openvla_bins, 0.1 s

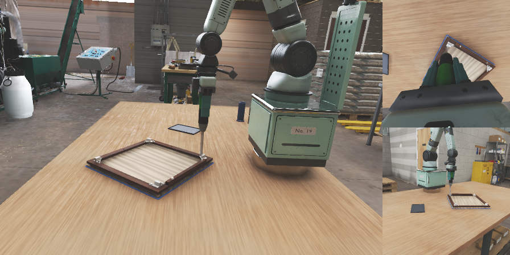R 44 -55 904, -5 95 30, 11 30 -95, 35. Camera 396, 5 -96 -29

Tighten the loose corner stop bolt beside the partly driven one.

128 128 128 128 128 128 68
